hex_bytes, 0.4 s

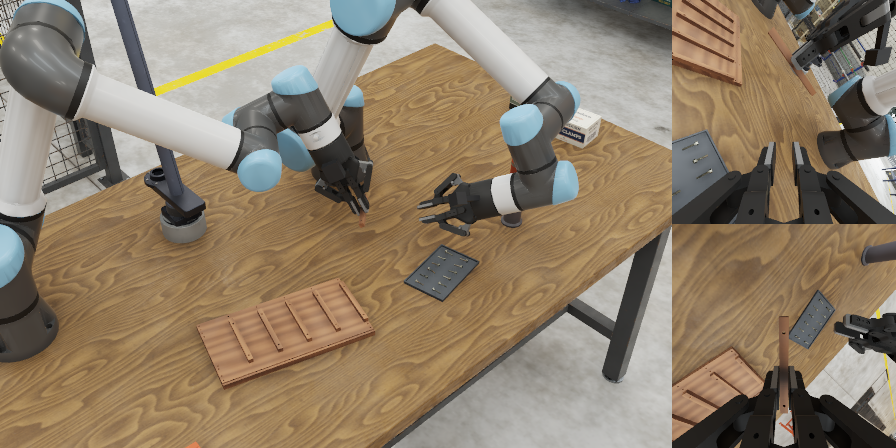R 20 960 1258, 43 89 -17, 90 -43 -1, 8. L 169 1002 1278, -84 46 30, -12 -69 72, 18. Camera 1140, -2 63 78, 100 2 0

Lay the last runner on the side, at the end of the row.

51D48576C9348C068EFFF829648805712630D5CD1F
